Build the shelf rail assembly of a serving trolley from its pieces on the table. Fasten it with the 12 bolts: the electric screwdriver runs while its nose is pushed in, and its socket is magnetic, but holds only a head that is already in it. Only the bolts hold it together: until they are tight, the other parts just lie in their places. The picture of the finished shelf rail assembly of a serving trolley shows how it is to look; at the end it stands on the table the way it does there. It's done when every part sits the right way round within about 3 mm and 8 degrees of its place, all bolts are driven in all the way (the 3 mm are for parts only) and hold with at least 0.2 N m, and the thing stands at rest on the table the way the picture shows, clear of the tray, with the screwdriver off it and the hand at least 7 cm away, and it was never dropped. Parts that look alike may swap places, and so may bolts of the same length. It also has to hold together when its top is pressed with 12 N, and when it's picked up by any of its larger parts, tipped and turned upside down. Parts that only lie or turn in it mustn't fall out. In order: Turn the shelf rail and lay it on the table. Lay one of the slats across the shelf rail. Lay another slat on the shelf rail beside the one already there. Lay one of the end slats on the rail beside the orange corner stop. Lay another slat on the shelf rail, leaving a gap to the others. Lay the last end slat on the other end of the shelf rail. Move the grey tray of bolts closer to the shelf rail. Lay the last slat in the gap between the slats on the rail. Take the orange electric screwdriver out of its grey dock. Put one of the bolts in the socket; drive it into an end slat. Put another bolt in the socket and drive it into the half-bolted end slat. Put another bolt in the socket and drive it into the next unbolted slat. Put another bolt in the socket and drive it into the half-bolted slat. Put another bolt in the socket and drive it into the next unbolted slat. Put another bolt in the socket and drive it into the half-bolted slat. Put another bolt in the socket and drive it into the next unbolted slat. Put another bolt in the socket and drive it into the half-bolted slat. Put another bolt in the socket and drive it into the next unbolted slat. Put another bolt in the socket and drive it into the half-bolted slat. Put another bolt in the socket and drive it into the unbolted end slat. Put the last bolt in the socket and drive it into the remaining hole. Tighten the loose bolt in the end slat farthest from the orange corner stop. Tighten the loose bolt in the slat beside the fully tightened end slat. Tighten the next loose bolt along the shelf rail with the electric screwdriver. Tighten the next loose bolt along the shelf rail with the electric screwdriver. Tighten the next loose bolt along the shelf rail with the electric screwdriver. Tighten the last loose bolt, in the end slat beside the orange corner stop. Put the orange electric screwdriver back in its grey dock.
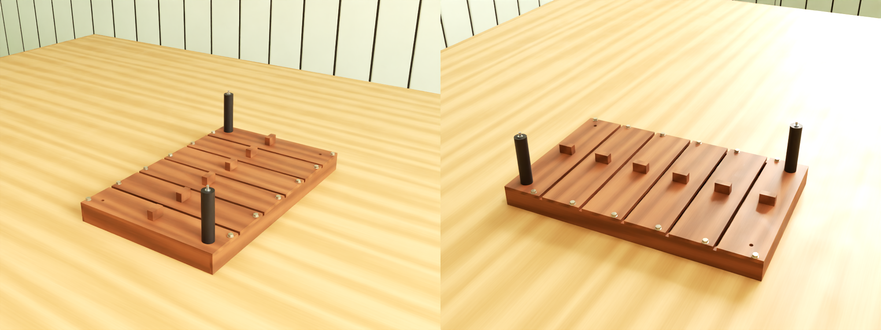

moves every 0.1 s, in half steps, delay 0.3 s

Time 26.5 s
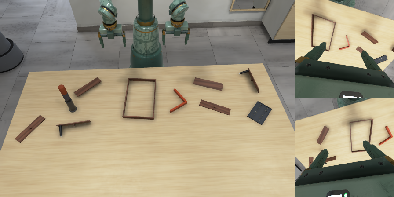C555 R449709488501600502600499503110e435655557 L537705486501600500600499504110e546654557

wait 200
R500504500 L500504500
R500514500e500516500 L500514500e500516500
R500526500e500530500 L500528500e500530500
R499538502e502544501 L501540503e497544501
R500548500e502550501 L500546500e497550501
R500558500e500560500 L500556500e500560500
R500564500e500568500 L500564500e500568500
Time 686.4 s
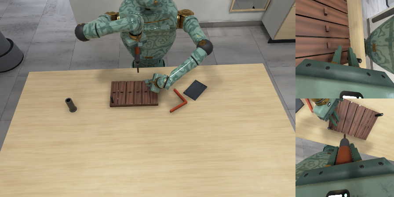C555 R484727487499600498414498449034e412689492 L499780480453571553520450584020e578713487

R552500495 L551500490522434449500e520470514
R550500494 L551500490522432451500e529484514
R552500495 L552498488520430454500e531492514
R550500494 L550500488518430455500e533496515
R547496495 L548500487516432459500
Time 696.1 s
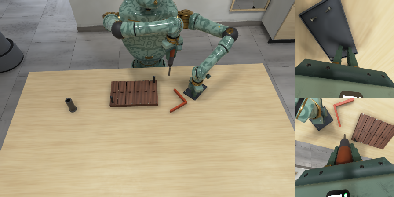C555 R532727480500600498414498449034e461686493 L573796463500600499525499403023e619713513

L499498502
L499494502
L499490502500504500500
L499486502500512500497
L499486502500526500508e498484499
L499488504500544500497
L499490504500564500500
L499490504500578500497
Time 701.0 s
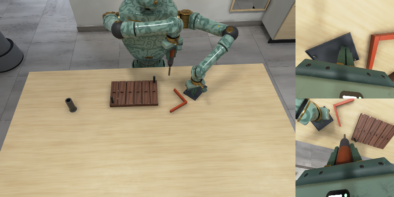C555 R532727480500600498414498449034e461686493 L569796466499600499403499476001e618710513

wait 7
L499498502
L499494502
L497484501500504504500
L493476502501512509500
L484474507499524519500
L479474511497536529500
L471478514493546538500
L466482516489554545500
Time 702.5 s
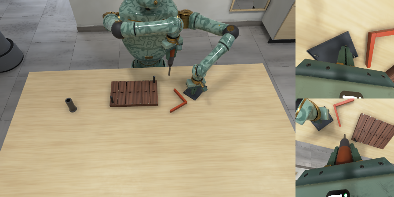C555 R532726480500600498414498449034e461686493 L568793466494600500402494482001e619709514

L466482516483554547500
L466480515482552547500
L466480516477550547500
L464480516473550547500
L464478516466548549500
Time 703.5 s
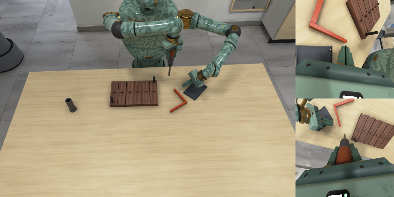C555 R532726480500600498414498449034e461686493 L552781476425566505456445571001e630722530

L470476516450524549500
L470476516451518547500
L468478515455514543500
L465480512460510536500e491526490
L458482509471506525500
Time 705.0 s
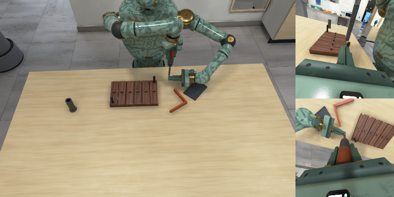C555 R532727480500600498414498449034e461686493 L530771483401508507507500600001e627739529

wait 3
L499498502500500500509
L499496502
L500492500
L502488501
L502486501
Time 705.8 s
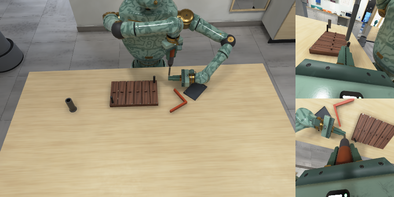C555 R532727480500600498414498449034e461686493 L530771483401508507507499600002e627739529

L502486501498500499509
L500484500
L500484500500500500500
L499486502
L499488502
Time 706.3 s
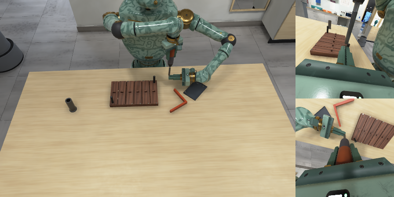C555 R532727480500600498414498449034e461686493 L530769483401509507507500600002e627738530

L499486502
L499486502
L499488502
hold
hold
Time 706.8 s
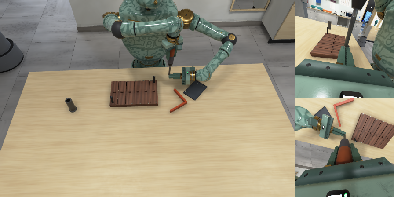C555 R532726480500600498414499449034e461685493 L530766483401509507507500600003e628736530

L497498501
L497502501
L497504501
L499504502
hold
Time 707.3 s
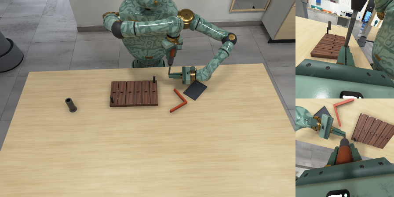C555 R532726480499600498414498449034e461685493 L530765483401509507507500600002e628736530

hold
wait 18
R499496502499500497500
hold
hold
hold
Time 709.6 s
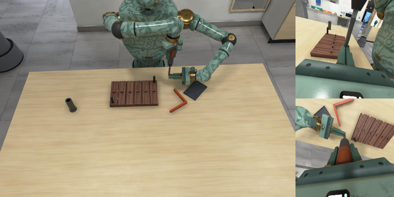C555 R532727480499600498414498449034e461686493 L530766483401508507507500600002e628737530

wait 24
L497500501500500500518
hold
hold
hold
hold
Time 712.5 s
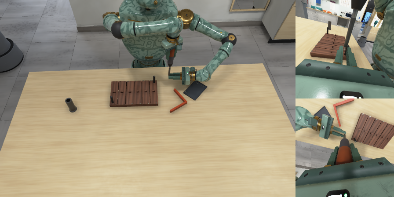C555 R532726480500600498414499449034e461686493 L530766483401508507507500600020e628737530

R499496502
R499492502
R492488499
R481488493
R463494485 L494500498499500497500
R441504475 L483502493498502495500
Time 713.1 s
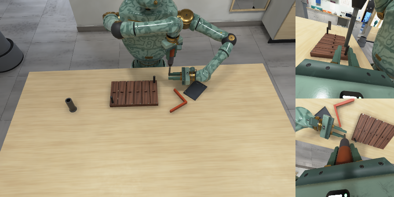C555 R532726480500600498414499449034e460686493 L530766483401508507507500600020e628737530

R423512467 L465508486498504488500
R410516462 L446518479498508484500e471496443
R407518459 L428522469495510479500
R406522454501500503500 L415522464494510472500
R407522452 L411520465495512470500
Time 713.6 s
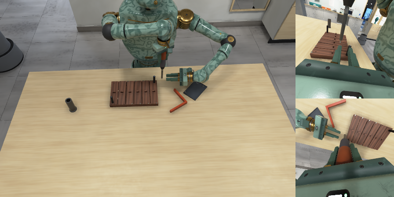C555 R518727474501600497414499449034e449686490 L525768481401514509509500600020e626737527

R403522451 L417518465494512472500
R401524450 L417518465494512472500e414462419
R403524451 L412522461494512472500
R407520452 L412524461494512472500
R411518454 L421526465495510474500
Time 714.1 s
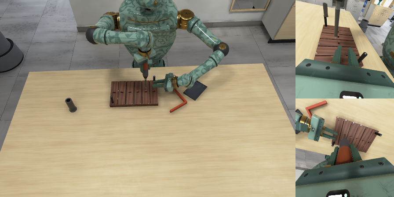C555 R493734461500600498414499449034e427690488 L503774472409537519521502598020e610733505

R413520455 L432526471495508479500
R417522461 L443530480496506483500
R432524471 L461530491498504488500
R452526481 L478524500
R476522490 L490518505
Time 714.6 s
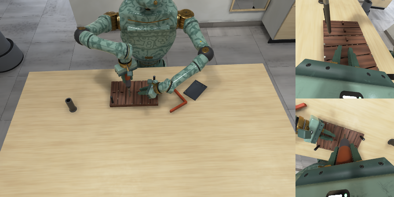C555 R468741449500600498414499449034e410694491 L483781462422557526531500595020e582727488

R492514499 L494512504
R499506504 L497506503498500499500
R500500504
hold
hold
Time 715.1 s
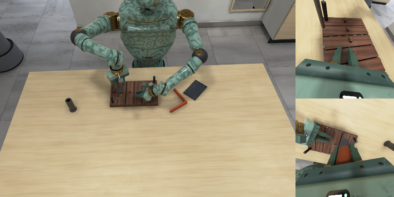C555 R459747445499600498414498449034e403698493 L478786462424560527532499595020e574729486

hold
L499498502
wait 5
R502496501
R503500499
R504504495
R504508495
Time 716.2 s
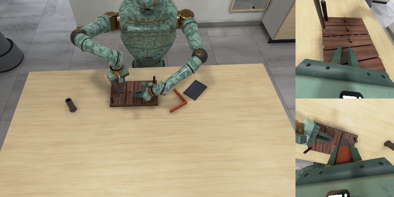C555 R459747445499600498414498449034e403698493 L478786462424560526533499595020e573729486

R503506497
R502506501
R502504501
R499504502
R499504502
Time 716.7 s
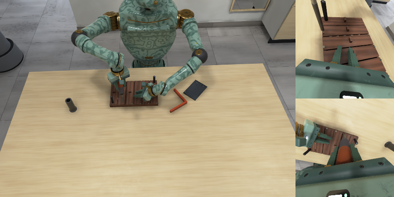C555 R460749444499600498414498449034e404699492 L478787462424560526533499595020e573729486

R501504503
R502502501
hold
hold
hold
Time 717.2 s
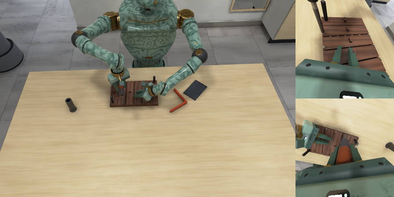C555 R460751444499600498414498449034e404701492 L478786462425560526533499595020e573729486

hold
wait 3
R502498501
R502500501
R502502501
R500502500
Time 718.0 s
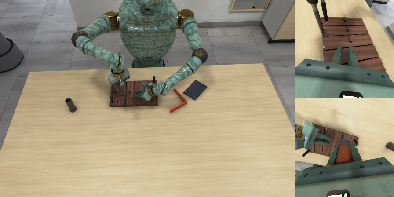C555 R460752444499600498414498449034e404701492 L478786462424560526533499595020e573729486

R500502500
R501502498
R503500499
hold
R503500503
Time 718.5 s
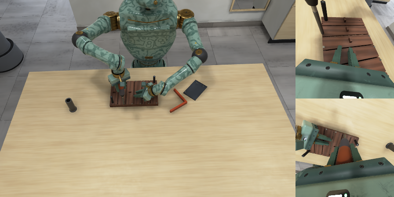C555 R460752443499600498414498449034e404701491 L478786462424560526533499595020e573729486

R500500506
R496500505
R495500502
R496500500
R497500497
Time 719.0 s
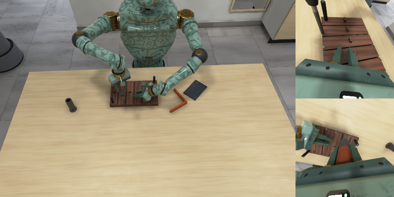C555 R460752444499600497414498449034e405701491 L478786462424560526533499595020e573729486

R500500496
R504502495
R505500498
R504500501
R501500503
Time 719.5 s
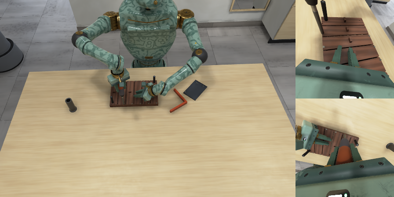C555 R460752443500600499414499449034e404701491 L478786462424560526533499595020e573729486

R499500504
R497504501
R499510502
R500512500
R500512500
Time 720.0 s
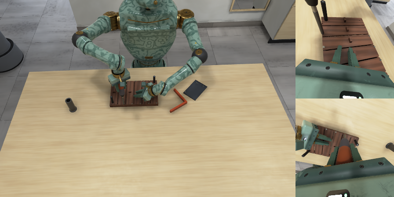C555 R460752443499600498414498449034e405701491 L478786462424560526533499595020e573729486

R500512500
hold
hold
hold
hold
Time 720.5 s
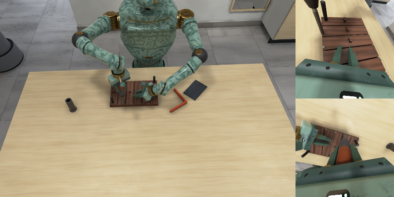C555 R460753443499600498414498449034e404702491 L478786462424560526533500595020e573729486

R500512500
hold
hold
hold
hold
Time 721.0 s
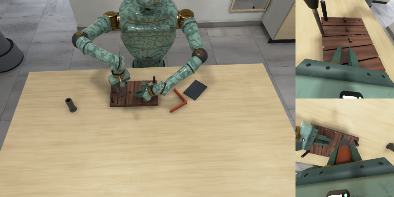C555 R460754443499600498414498449034e404702491 L478786462424560526533500595020e573729486

R500512500
hold
R500512500
hold
hold
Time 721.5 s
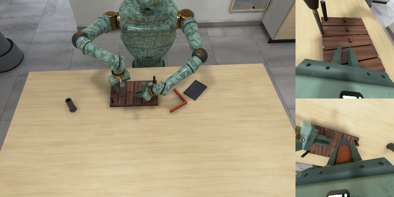C555 R460754443499600498414498449034e404702491 L478786462424560526533500595020e573729486

R500510500
R500504500
R500498500
R500494500
R500496500
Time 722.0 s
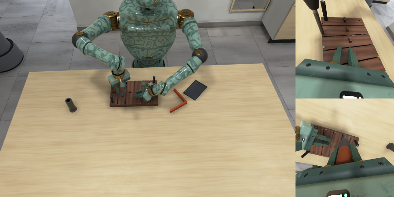C555 R460754443499600498414498449034e404702491 L478786462424560526533500595020e573729486

hold
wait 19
L499500502
L499502502
L499504502
L500506500
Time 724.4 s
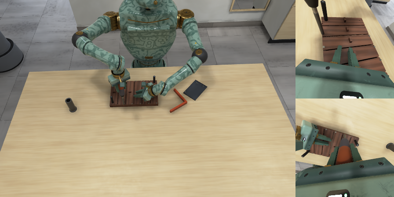C555 R460753443499600498414498449034e404701491 L478786462424560526533499595020e573729486

R500498500 L500508500
L500508500
R500496500 L500506500
R499494502 L501506503
R499490502498500499500
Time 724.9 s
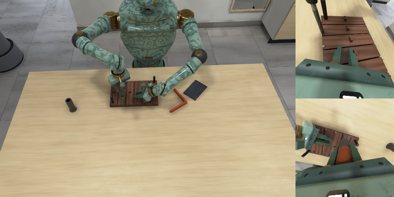C555 R460753443499600498414499449034e404701491 L478788462424560526533499595020e573730486

R500484500 L501506503
R500478500
R502478501
R509474506
R520472510 L501506503
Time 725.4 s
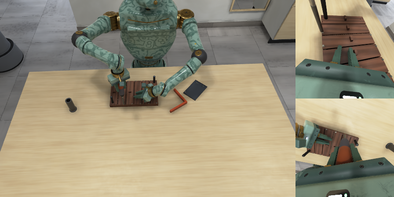C555 R460751443500600498414499449034e404701491 L478789462424560526532500595020e573730487

R535472520e517492494 L501500503
R547474527 L501494503e501488498
R555476530 L507482498
R558476532 L516468498
R560480534 L534464501502496494500
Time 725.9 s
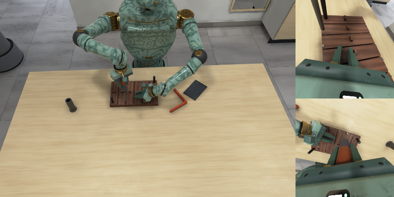C555 R466745446500600498414498449034e407698491 L478789462424560526532499595020e573731486

R560482534 L554468506506492490500
R558480534 L572478513512486481500
R558480534 L587492526515482474500
R558482532 L593506532516478470500e553436523
R560480532 L596514536517474468500
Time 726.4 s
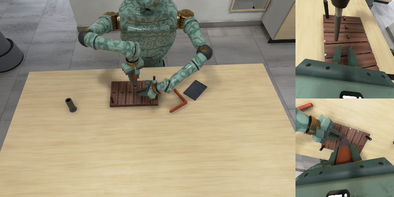C555 R481741454500600498414498449034e415695489 L486781462427563525528495596020e579723487

R558480532 L598516534517472468500
R558482532 L603514532516470465500
R557484531 L606514536514468465500e547456538
R554484532 L605512539514466465500e556472544
R556480533 L607510540513466467500e561484548
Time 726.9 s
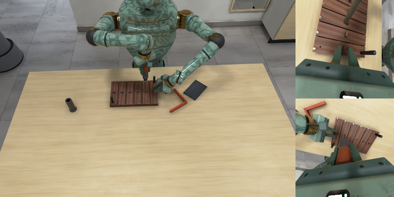C555 R497736462500600498414498449034e427692487 L511783470441578520502477597020e594708494

R559478536 L606508537511466468500e561492552
R559480536 L606508537509466467500e563502557
R557478535 L604506537506466468500e562512561
R555482535 L604510537504464469500e560524565
R557482531 L605510535502462468500e558530570
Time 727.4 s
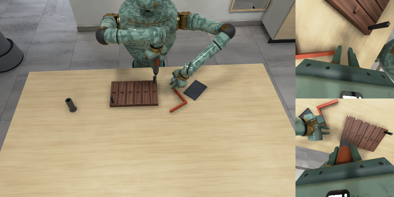C555 R512732470500600498414498449034e440690487 L538786479461591513464472589020e609701506

R553484529 L608510538500460468500e556538576
R547484527 L609508541499460470500e551542583
R538488519 L598508534498464473500e542544579
R525488512 L583508529496470477500e529538567
R512494509 L564508523498476482500
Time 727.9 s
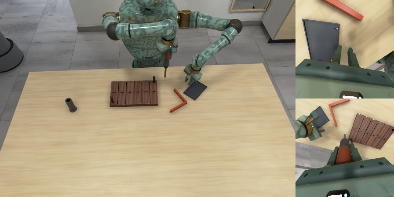C555 R527728479499600498414498449034e454686491 L565789488483598505430485570020e626707525

L544504515499484487500e511522532
L523502507499492491500
L509500504
R499496502
hold
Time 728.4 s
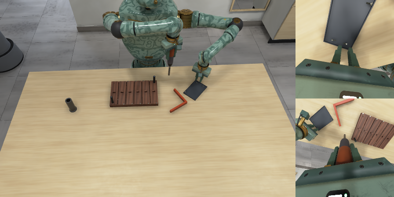C555 R532727481500600498414499449034e460685493 L582791493498600500415498553020e634716541

hold
hold
hold
hold
hold
hold
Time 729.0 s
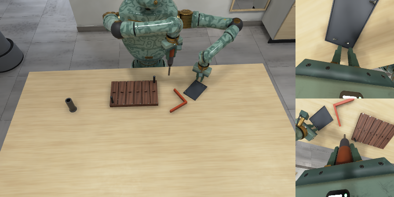C555 R532727481500600498414499449034e460685493 L582791494499600500415499553020e634717542

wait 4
L498500499
L497502497
L494508493
L491514490
L490518487
L491516490
L493512495
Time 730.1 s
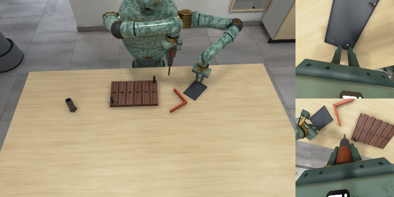C555 R532727481500600498414499449034e460685493 L581792492499600501415499553020e633717540

L496510499
L500508500
hold
hold
hold
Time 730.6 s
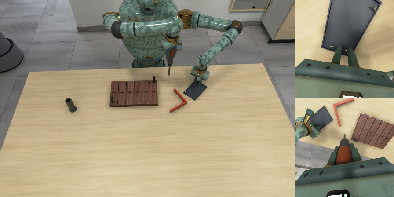C555 R532727481500600498414499449034e460685493 L580796490499600501415499553020e632717536

L500502500500500500497
L500502500500500500496
hold
L499502502500500500497
hold
L499502502500500500497
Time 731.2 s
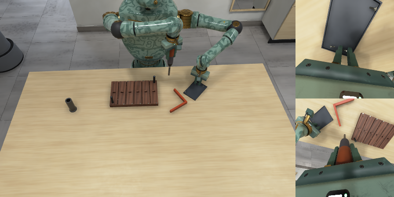C555 R532727481500600498414499449034e460685493 L580796490499600500415499553017e632717536

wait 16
L500498500
L500496500
L499492497
L500490496
L498494493
L497498492
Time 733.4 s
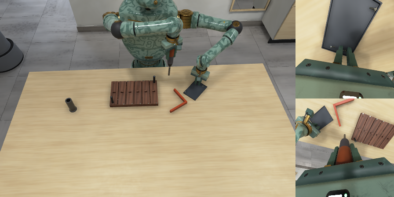C555 R532727481500600498414499449034e460685493 L580796490499600501415499553014e632717536

L498502495
L499504497
L498504499
hold
L499502502
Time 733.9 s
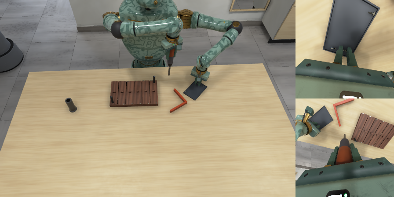C555 R532727481500600498414499449034e460685493 L579795488499600501415499553014e631717534

hold
hold
hold
hold
hold
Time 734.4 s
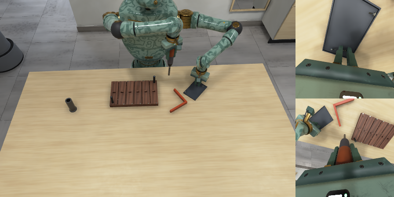C555 R532727481500600498414499449034e460685493 L579796488499600500415499553014e631717534

hold
L500498500500500500509
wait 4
L499496502
L499494502
L499488502500506500500
L499484502500516500497
L500486500500534500508
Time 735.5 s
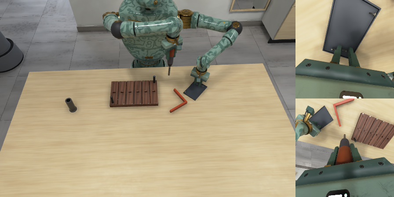C555 R532727481500600498414499449034e460685493 L579796488499600501415499553023e631717534

L502488501500552500508
L502490501500570500500
L503492499500582500497e498488499
L503496499500588500500
L504496501500590500497
